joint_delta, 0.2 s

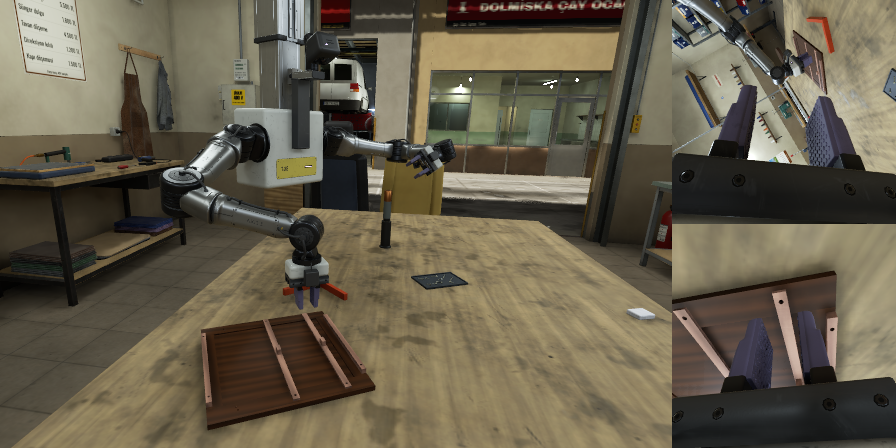R joints 60 59 -77 92 74 -78 62, 517 -399 817, 0 0 -100, 50 86 0, 25. L joints 63 72 -61 105 150 -79 -22, 421 288 1081, -27 -89 -37, 61 14 -78, 44. Torso joints 308. Base. Camera 1114 -1027 1235, -61 75 -25, 77 63 2

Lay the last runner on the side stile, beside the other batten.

R503502502503502496501506
